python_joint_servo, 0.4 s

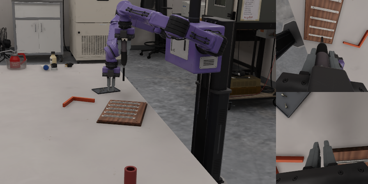R joints 111 34 51 107 -61 -70 18, 468 -138 63, 1 1 -100, -91 41 0, 13. L joints 111 22 89 94 71 118 -87, 454 16 299, 0 0 -100, 86 -51 0, 32. Torso joints 709. Base. Camera 1130 1771 667, -38 -88 -29, -92 39 4
right.servo_j([1.932, 0.593, 0.886, 1.866, -1.063, -1.214, 0.309])
right.gripper.move(0.013)
left.servo_j([1.944, 0.377, 1.554, 1.644, 1.235, 2.054, -1.511])
left.gripper.move(0.032)
torso.move(0.709)
base.move(0.000, 0.000, 0.000)

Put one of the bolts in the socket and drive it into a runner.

right.servo_j([1.914, 0.938, 0.899, 1.918, -1.129, -1.335, -0.660])
right.gripper.move(0.010)
left.servo_j([1.966, 0.080, 1.542, 1.372, 1.278, 2.020, -1.866])
left.gripper.move(0.022)
torso.move(0.705)
